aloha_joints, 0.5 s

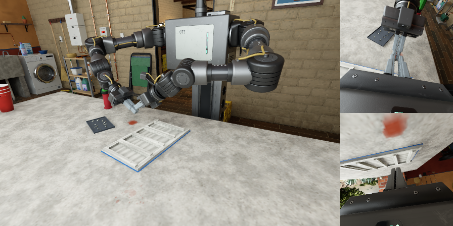R joints 83 45 -107 106 -22 17 -117, 500 -100 81, 0 82 -57, -100 0 0, 2. L joints 72 23 -85 100 -37 1 69, 500 -74 108, 0 -83 -56, -100 0 0, 11. Torso joints 656. Base. Camera 1031 457 388, -75 -52 -40, -56 83 -3
[1.265, 0.401, -1.488, 1.750, -0.651, 0.020, 1.206, 0.10, 1.451, 0.780, -1.873, 1.846, -0.381, 0.300, -2.041, 0.02, 0.656, 0.000, 0.000, 0.000]

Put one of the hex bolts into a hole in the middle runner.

[1.255, 0.381, -1.494, 1.723, -0.646, 0.026, 1.187, 0.10, 1.451, 0.780, -1.873, 1.846, -0.381, 0.300, -2.041, 0.00, 0.656, 0.000, 0.000, 0.000]
